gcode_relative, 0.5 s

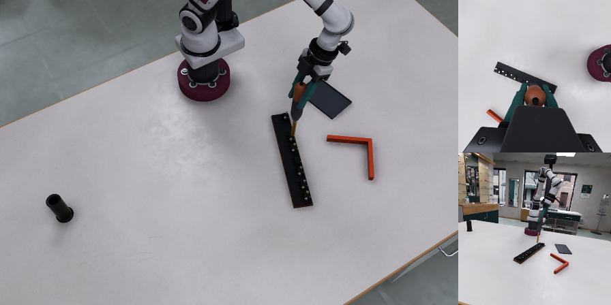R 345 100 226, 1 -33 -94, -100 7 -3, 32. Camera 888 -409 1184, -44 25 -86, 50 86 -1

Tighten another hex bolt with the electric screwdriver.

G91 G1 X4.1 Y-1.3 Z0.7 A0.7 B1.3 C-0.3 S0.2
